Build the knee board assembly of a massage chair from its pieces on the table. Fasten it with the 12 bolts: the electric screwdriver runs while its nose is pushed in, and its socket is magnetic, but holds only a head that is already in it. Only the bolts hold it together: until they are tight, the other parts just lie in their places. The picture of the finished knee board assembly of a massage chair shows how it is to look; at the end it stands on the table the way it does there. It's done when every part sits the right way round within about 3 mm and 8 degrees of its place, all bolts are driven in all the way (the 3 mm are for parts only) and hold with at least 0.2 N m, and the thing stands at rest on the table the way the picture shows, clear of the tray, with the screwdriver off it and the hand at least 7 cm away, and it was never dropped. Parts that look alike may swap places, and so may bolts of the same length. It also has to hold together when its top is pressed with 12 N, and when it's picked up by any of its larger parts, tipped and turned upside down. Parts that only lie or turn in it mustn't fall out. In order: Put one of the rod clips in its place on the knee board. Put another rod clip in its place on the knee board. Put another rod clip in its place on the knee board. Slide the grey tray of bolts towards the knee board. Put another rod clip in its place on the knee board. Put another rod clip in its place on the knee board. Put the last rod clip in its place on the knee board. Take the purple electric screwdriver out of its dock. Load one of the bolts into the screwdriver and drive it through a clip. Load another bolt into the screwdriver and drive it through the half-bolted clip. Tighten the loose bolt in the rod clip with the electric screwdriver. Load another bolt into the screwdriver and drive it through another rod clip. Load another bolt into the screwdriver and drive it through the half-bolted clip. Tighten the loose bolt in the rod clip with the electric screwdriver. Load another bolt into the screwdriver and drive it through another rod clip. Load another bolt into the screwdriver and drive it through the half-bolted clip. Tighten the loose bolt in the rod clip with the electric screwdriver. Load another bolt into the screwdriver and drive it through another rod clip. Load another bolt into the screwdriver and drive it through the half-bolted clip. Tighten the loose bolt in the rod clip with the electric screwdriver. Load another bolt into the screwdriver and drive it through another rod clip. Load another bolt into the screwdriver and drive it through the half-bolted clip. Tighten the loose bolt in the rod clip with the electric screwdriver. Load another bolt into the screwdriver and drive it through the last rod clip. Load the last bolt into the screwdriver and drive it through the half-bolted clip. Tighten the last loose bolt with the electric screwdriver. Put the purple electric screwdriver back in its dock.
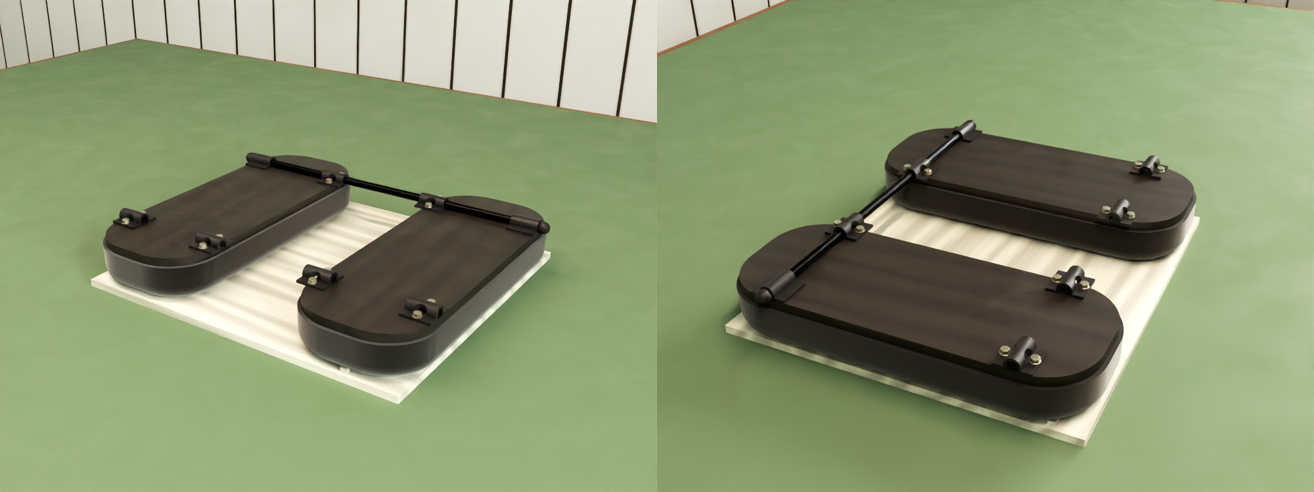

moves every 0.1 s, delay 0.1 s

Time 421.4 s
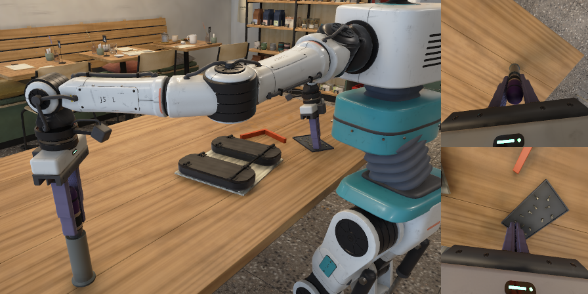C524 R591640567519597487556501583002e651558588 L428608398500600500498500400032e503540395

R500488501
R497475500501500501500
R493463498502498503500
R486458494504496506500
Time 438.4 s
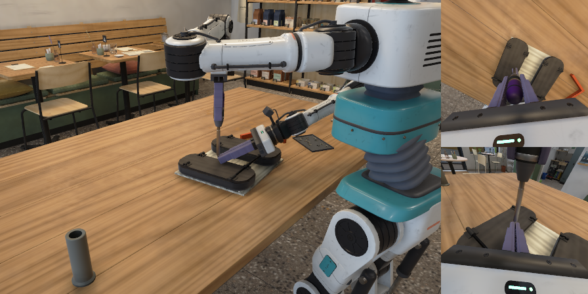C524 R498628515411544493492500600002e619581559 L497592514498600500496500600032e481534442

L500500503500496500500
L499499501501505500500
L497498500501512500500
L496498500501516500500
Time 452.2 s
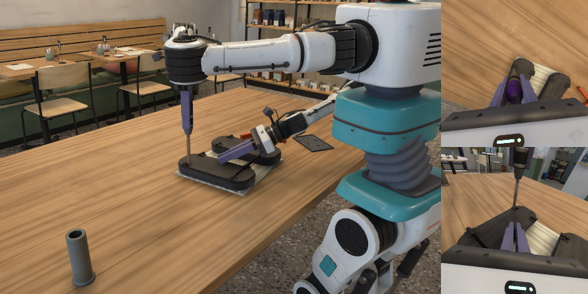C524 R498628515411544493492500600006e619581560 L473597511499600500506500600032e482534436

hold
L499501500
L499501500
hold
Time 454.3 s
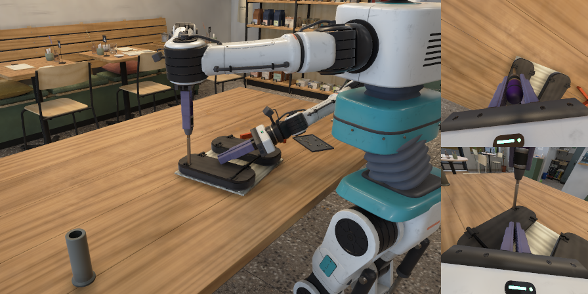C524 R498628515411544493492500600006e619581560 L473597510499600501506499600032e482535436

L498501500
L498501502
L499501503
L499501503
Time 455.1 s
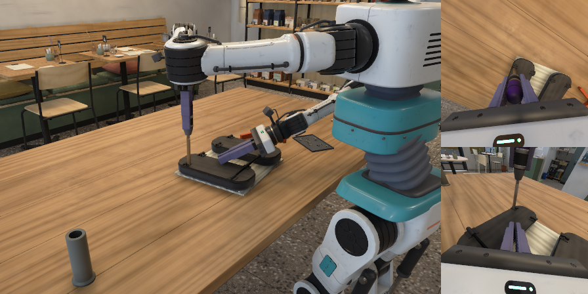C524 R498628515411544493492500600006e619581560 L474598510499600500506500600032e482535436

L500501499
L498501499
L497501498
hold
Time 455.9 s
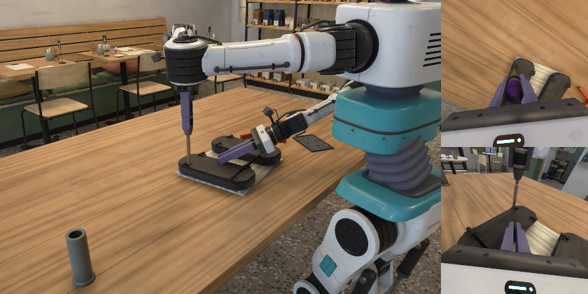C524 R498628515411544493492500600006e619581560 L473598510499600501506500600032e482535436

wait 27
L499502501
L500503501
L500504501
L499505501
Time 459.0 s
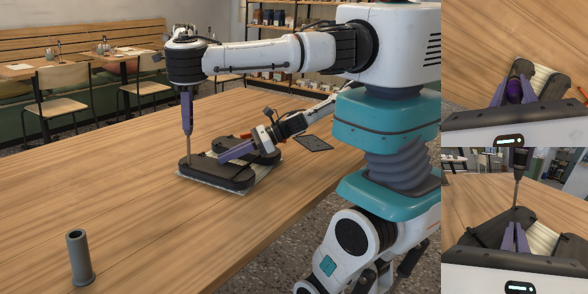C524 R498628515411544493492500600006e619581560 L473598510499600500506500600032e482535436

L499505501
hold
hold
hold
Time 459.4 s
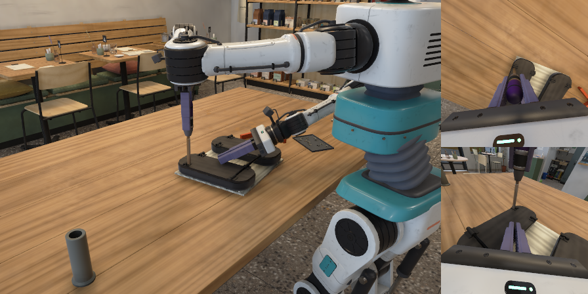C524 R498628515411544493492500600006e619581559 L473598510499600500506500600032e482535436

L500504500
hold
hold
hold
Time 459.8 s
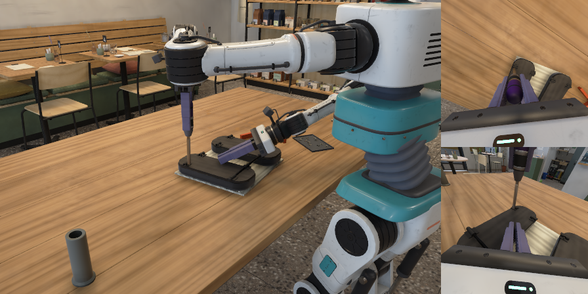C524 R498628515411544493492500600006e619581560 L473598510499600500506500600032e482535436

L500504500
hold
hold
hold
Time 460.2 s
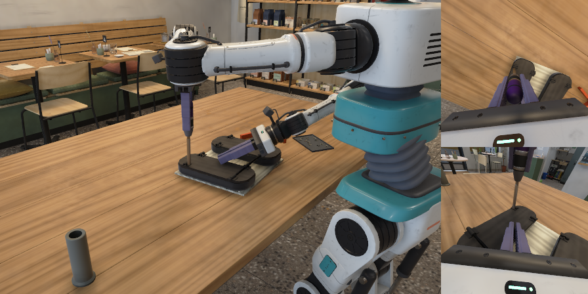C524 R498628515411544493492500600006e619581560 L474598510499600500506500600032e482535436

hold
hold
L499501500
L499499500
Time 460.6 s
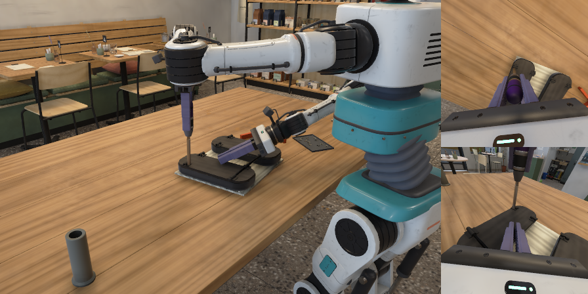C524 R498628515411544493492500600006e619581560 L473598510499600500506500600032e482535436

L499499500
hold
hold
hold
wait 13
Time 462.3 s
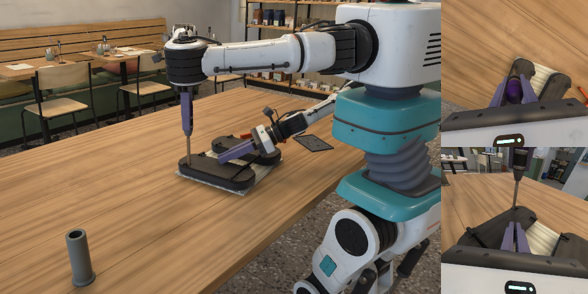C524 R498628515411544493492500600006e619581560 L473598510499600500506500600032e482535436

L500496501
L499490502
L499486504e499493504
L499488505
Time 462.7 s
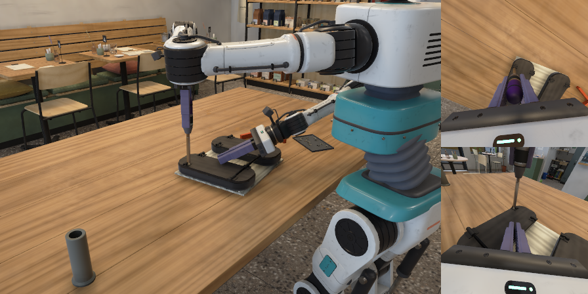C524 R498628515411544493492500600006e619581559 L473595511499600500506500600032e482534437

L499492504
L499497502
hold
hold
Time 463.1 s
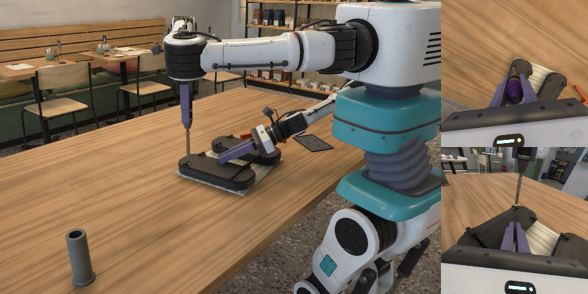C524 R498628515411544493492500600006e619581559 L473593512499600500506500600032e481533438

hold
hold
hold
hold
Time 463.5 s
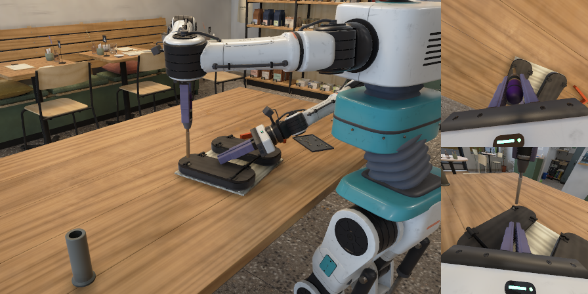C524 R498628515411544493492500600006e619581559 L473593512499600500506500600032e481533438

hold
hold
hold
hold
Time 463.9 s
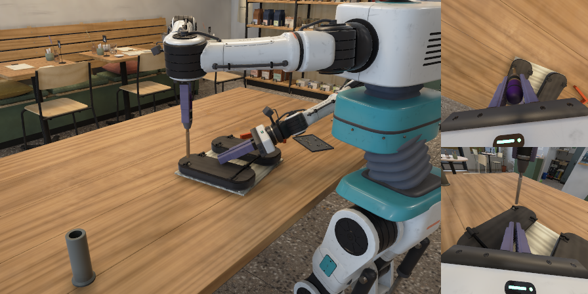C524 R498628515411544493492500600006e619581559 L473593512499600500506500600032e481533438

hold
hold
hold
hold
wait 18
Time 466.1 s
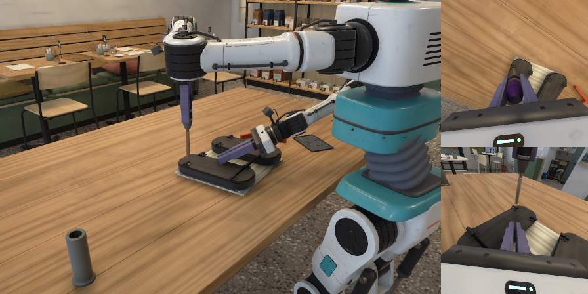C524 R498628515411544493492500600006e619581559 L473593512499600500506500600032e481533438

hold
hold
hold
hold
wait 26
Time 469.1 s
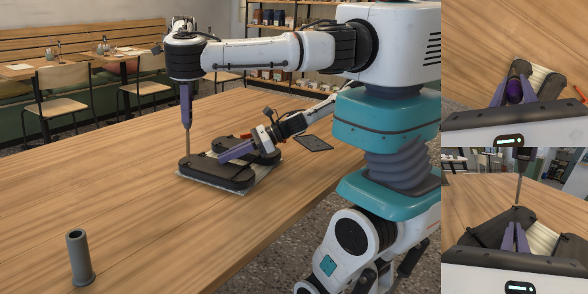C524 R498628515411544493492500600006e619581559 L473593512499600500506500600032e481533438

hold
hold
hold
hold
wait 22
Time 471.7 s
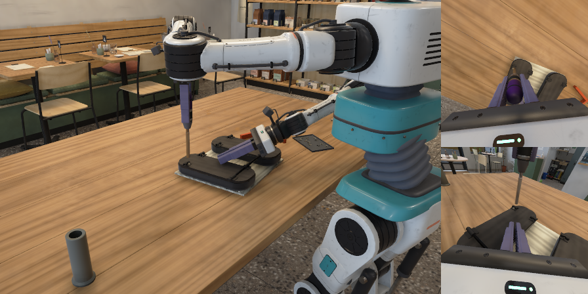C524 R498628515411544493492500600006e619581559 L473593512499600500506500600032e481533438

hold
hold
hold
hold
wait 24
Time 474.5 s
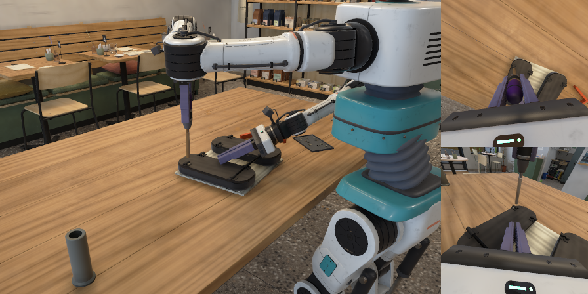C524 R498628515411544493492500600006e619581559 L473593512499600500506500600032e481533438

hold
hold
hold
hold
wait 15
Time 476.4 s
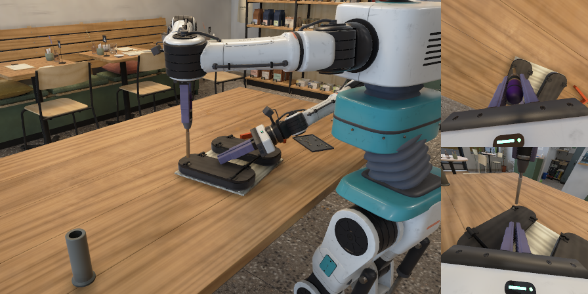C524 R498628515411544493492500600006e619581559 L473593512499600500506500600032e481533438

hold
R501502503
R502493503
R506483506501502498500
R515476512501503497500
R525477521500506494500
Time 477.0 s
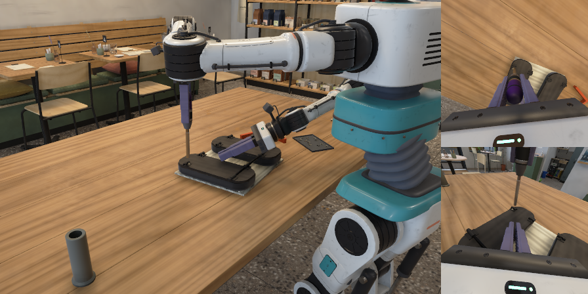C524 R500623517412546495494499600006e620576565 L473593512499600500506500600032e481533438

R533484527499511488500
R538489529499515484500
R539492529498517482500
R538494530497518482500
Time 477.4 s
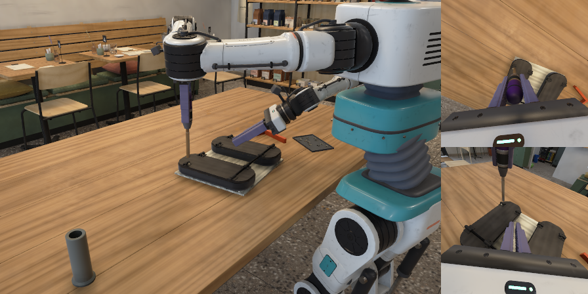C524 R514616528422561509511500599006e623568573 L473593512499600500506500600032e481533438

R537495531496518482500
R537496531495518482500e502490508
R538498530494518482500
R538499530492518483500
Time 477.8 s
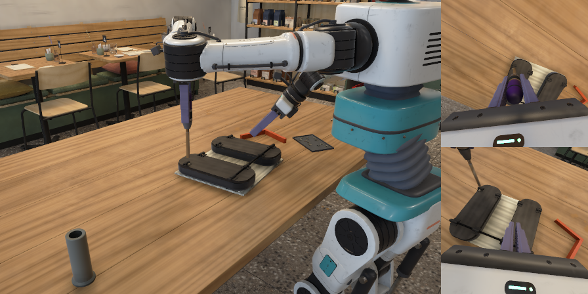C524 R531614541444580522537500593006e624563577 L473593512499600500506500600032e481533438

R538498531491518483500
R538499531490518484500
R537501530489518485500
R536503530489518485500
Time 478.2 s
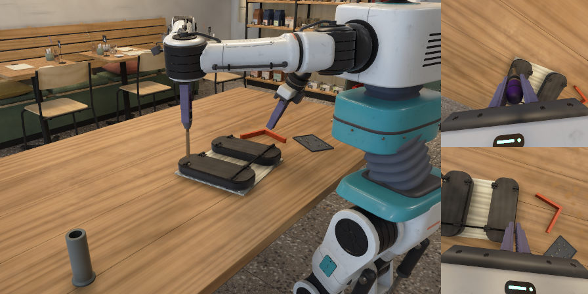C524 R547613554471593520560501580006e630560582 L473593512499600500506500600032e481533438

R535504530488517486500
R534505530487517487500
R534506529486518488500
R533507529485518490500
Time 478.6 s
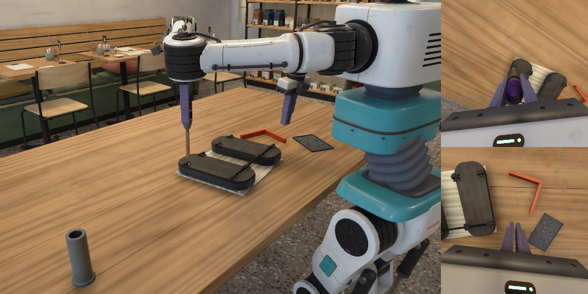C524 R562615567494600506579501562006e638559585 L473593512499600500506500600032e481533438

R534509529485517491500
R534511529485517491500
R533514528484517492500
R530518527484516494500
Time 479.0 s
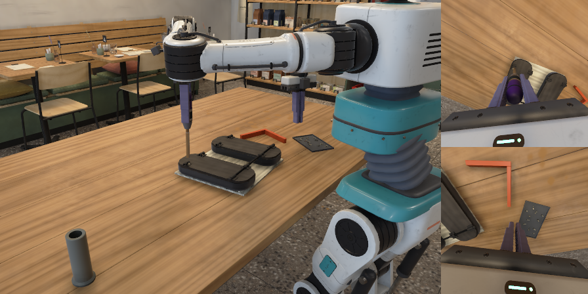C524 R576619580507598483592501538006e647560586 L473593512499600500506500600032e481533438

R526522525486514496500
R521525520490511497500
R514526514494507498500
R508523508497504499500
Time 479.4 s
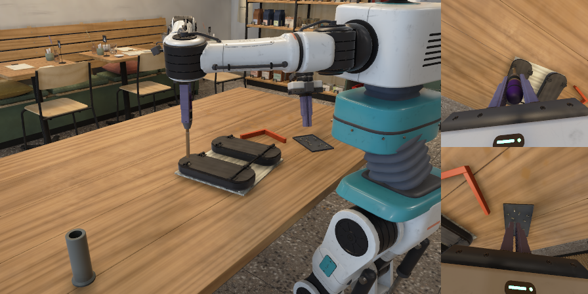C524 R586627589507593464598501521006e650563586 L473593512499600500506500600032e481533438

R503517503
R501511500
R500505500
hold
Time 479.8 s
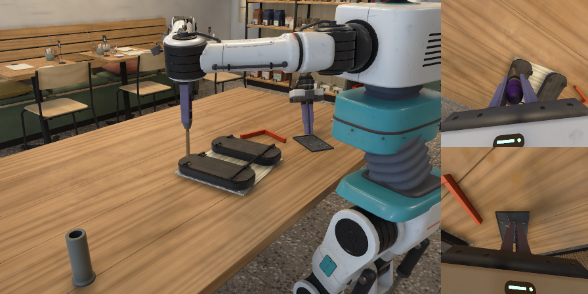C524 R588635591507592460598500517006e650565585 L473593512499600500506500600032e481533438

hold
hold
hold
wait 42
R501499499500499500500
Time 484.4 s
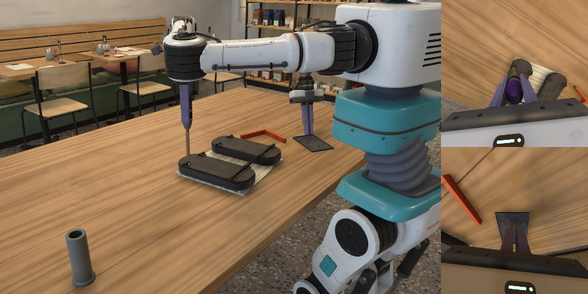C524 R588635591507592461598500518006e650565585 L473593512499600500506500600032e481533438

R501496498500497500500
R502493498500494500500
R504494498500490500500
R505497498500486500500
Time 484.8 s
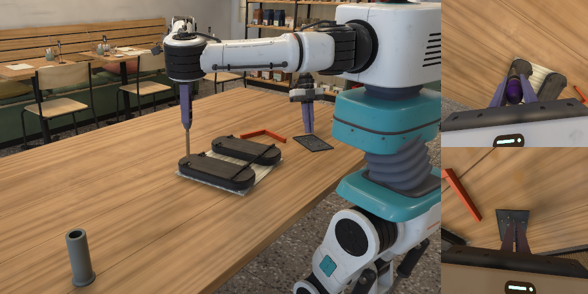C524 R589633590510592462596500527006e650564585 L473593512499600500506500600032e481533438

R506498498500484500500
R506498498500483500500
R506499498500483500500
R507500498500483500500
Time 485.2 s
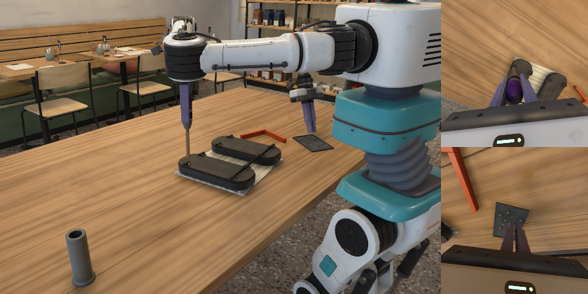C524 R591633590519592466587500550006e648563585 L473593512499600500506500600032e481533438

R507500498500483500500
R507500498500483500500
R506499498500482500500e497492504
R506499497500482500500
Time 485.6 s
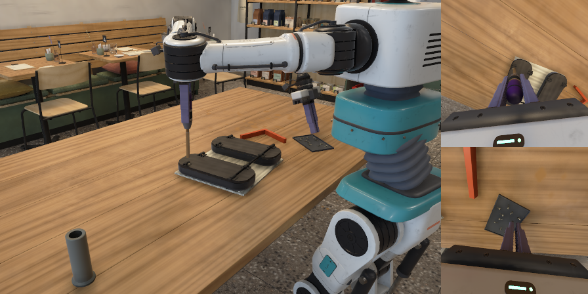C524 R594633589526592471573501568006e647563585 L473593512499600500506500600032e481533438

R505499498500483500500e498491504
R505500498500484500500e498489504
R505501499500485500500
R505502499500486500500e499494502
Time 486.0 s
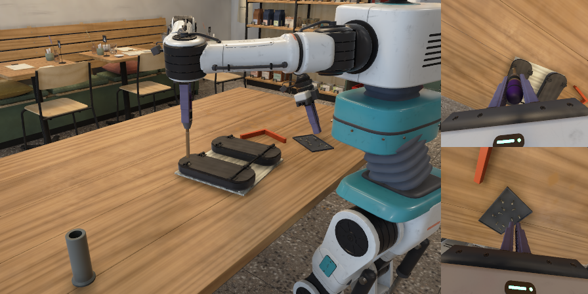C524 R596633588534592480551500586006e646558587 L473593512499600500506500600032e481533438

R504503499499488500500
R503503499499491500500
R502505499500495500500
R502506499500498500500
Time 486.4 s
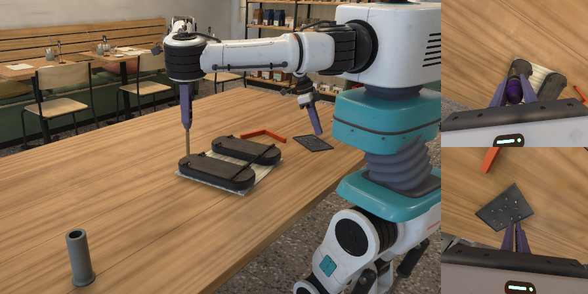C524 R598634588536592484538501592006e646558587 L473593512499600500506500600032e481533438

R501504500500499500500
R500501500
hold
hold
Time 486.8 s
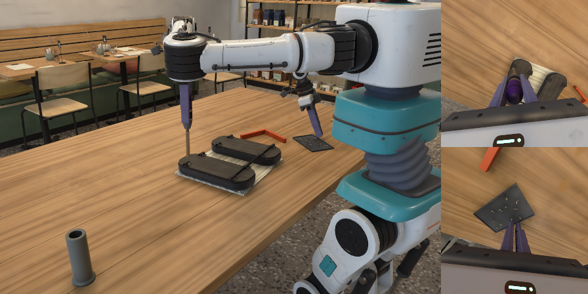C524 R598635588536592485537501593006e646558587 L473593512499600500506500600032e481533438

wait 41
R500498500500501500500
R501494498500505500500
R501492496500510500500
R500494495500517500500
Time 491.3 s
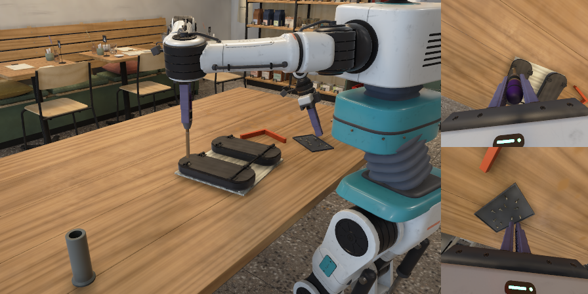C524 R598634587536592483542501591006e648558588 L473593512499600500506500600032e481533438

R500496493500522500500
R500497493500525500500
R500498493500526500500
R500499493500526500500
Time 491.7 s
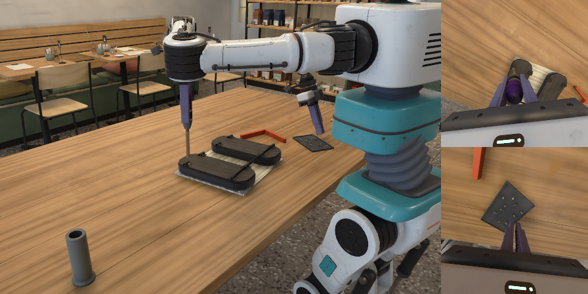C524 R598632584528592472570500572006e653559588 L473593512499600500506500600032e481533438

R500500493500526500500
R500500493499526500500e519501500
R499500493499526500500
R499499493500526500500
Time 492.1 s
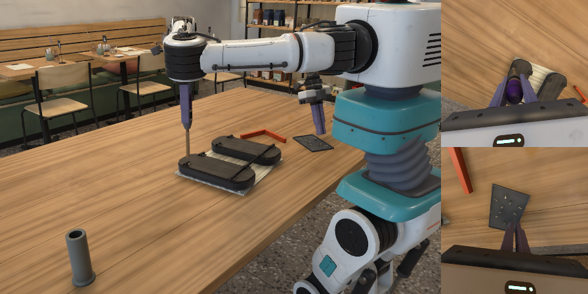C524 R598632581515592463592501539006e661560588 L473593512499600500506500600032e481533438

R499498493500526500500
R499499494500526500500
R499500495500526500500
R499500495500526500500
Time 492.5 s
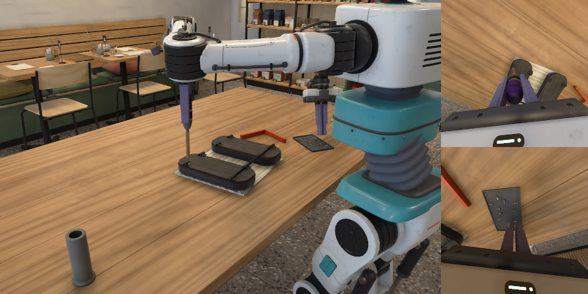C524 R597631579502592461600501505006e668561587 L473593512499600500506500600032e481533438

R499500495500527500500
R499501495500527500500
R500501495499526500500
R500501495499526501500e523496494
